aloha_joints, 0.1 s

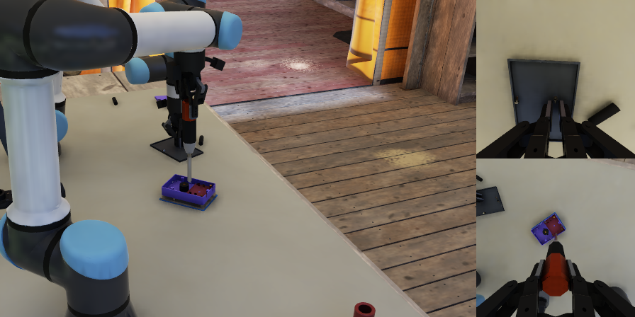R joints 36 2 98 100 90 26, 391 -20 283, 1 0 -100, 17 -99 0, 32. L joints -5 10 133 143 88 -72, 486 313 29, 1 -3 -100, 92 39 0, 10. Camera -117 -1371 876, 39 80 -45, 91 -41 4
[-0.082, 0.181, 2.313, 2.500, 1.541, -1.256, 0.12, 0.622, 0.033, 1.706, 1.743, 1.577, 0.453, 0.38]

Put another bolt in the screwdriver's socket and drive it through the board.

[-0.081, 0.183, 2.313, 2.504, 1.542, -1.255, 0.12, 0.622, 0.033, 1.703, 1.740, 1.577, 0.453, 0.27]
